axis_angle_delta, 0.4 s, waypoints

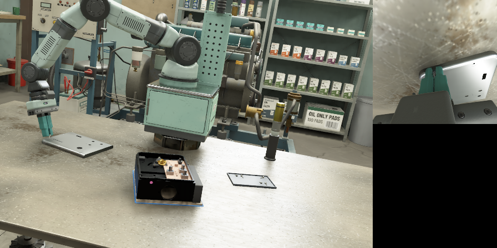R 265 -434 28, 12 33 -94, -92 40 3, 6. Camera 1536 284 501, -95 -16 -26, -20 97 14

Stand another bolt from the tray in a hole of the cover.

position: -0.1 0.0 -0.1; rotation: -0.54 0.12 0.83 0.4; gripper: 0.0
